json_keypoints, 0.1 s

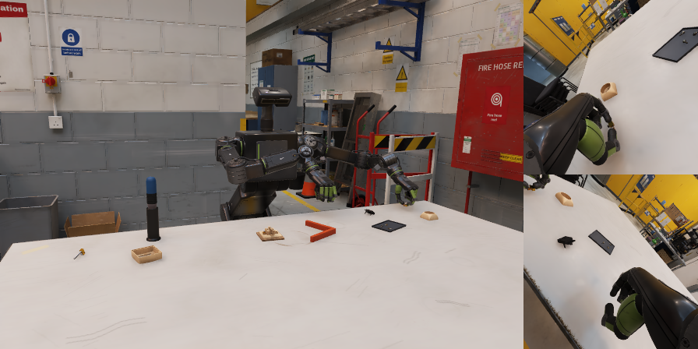R 487 87 55, 8 -2 -100, 93 36 7, 5, tips 18 32 107, 18 62 108, 6 43 74, -10 40 66, -22 39 60. L 527 465 21, 11 1 -99, -97 -23 -11, 5, tips 18 -33 107, 18 -60 108, 6 -45 63, -11 -43 57, -22 -42 52. Base. Camera 1827 -686 468, -92 34 -19, 34 94 1
{"right": {"points": [477.2, 88.9, 174.5, 475.5, 82.4, 54.0, 498.7, 91.3, 55.8], "thumb": [17.6, 32.4, 106.6], "index": [18.1, 61.8, 107.7], "middle": [6.0, 43.0, 74.2], "ring": [-10.1, 40.0, 66.1], "little": [-21.7, 38.6, 59.7]}, "left": {"points": [513.4, 463.7, 139.8, 514.9, 462.2, 19.2, 539.0, 467.9, 22.0], "thumb": [17.6, -32.6, 106.8], "index": [18.1, -60.4, 107.5], "middle": [6.5, -44.6, 63.0], "ring": [-10.5, -42.9, 56.7], "little": [-22.0, -41.8, 51.6]}, "base": [0.0, 0.0, 0.000]}

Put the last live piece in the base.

{"right": {"points": [477.2, 89.0, 174.4, 475.5, 82.5, 53.9, 498.7, 91.4, 55.7], "thumb": [17.6, 32.5, 106.9], "index": [17.8, 61.3, 107.5], "middle": [5.8, 43.3, 73.8], "ring": [-10.1, 40.2, 65.5], "little": [-21.5, 39.4, 58.9]}, "left": {"points": [510.4, 447.6, 139.0, 514.7, 464.3, 19.8, 534.2, 467.7, 22.7], "thumb": [17.6, -37.6, 104.8], "index": [19.0, -56.4, 105.7], "middle": [6.5, -44.0, 63.6], "ring": [-10.8, -43.1, 56.4], "little": [-21.6, -41.8, 51.6]}, "base": [0.1, -0.2, 0.000]}
